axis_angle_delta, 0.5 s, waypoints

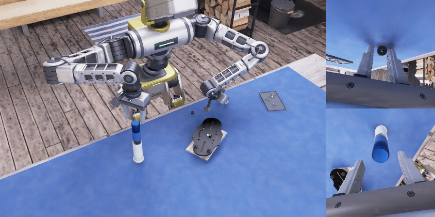R 361 -277 1013, 0 0 -100, -82 -57 0, 58. L 242 269 778, -14 66 -74, -98 -21 0, 23. Base. Camera 1171 -601 1854, -65 36 -68, 48 88 0

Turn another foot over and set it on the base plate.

right position: 0.0 0.0 0.0
left position: -0.3 0.7 1.6; rotation: -0.98 -0.21 0.00 21.2; gripper: 2.6
base: 0.0 0.0 0.0
